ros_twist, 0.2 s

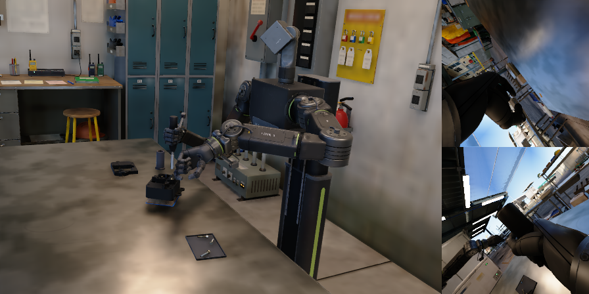R 457 -57 282, -22 97 7, 97 21 15, 0, tips 31 54 86, 16 29 61, 5 27 61, -7 24 58, -17 23 58. L 606 365 278, 63 68 -38, -62 73 28, 9, tips 15 -24 90, 15 -55 92, 5 -37 62, -8 -34 55, -18 -33 50. Base. Camera 1020 1390 699, -43 -86 -28, -90 43 6

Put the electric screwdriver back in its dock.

right_twist: {linear: {x: -0.013, y: -0.203, z: 0.050}, angular: {x: 0.00, y: 0.01, z: -0.54}}
right_gripper: {position: 0.000}
right_thumb: {thumb_x: 0.000, thumb_y: 0.000, thumb_z: 0.000}
right_index: {index_x: 0.000, index_y: 0.000, index_z: 0.000}
right_middle: {middle_x: 0.000, middle_y: 0.000, middle_z: 0.000}
right_ring: {ring_x: 0.000, ring_y: 0.000, ring_z: 0.000}
right_little: {little_x: 0.000, little_y: 0.000, little_z: 0.000}
left_twist: {linear: {x: -0.035, y: 0.002, z: -0.008}, angular: {x: -0.68, y: 0.09, z: 0.17}}
left_gripper: {position: 0.009}
left_thumb: {thumb_x: 0.000, thumb_y: 0.000, thumb_z: 0.000}
left_index: {index_x: 0.000, index_y: 0.000, index_z: 0.000}
left_middle: {middle_x: 0.000, middle_y: 0.000, middle_z: 0.000}
left_ring: {ring_x: 0.000, ring_y: 0.000, ring_z: 0.000}
left_little: {little_x: 0.000, little_y: 0.000, little_z: 0.000}
cmd_vel: {linear: {x: 0.000, y: 0.000}, angular: {z: 0.00}}
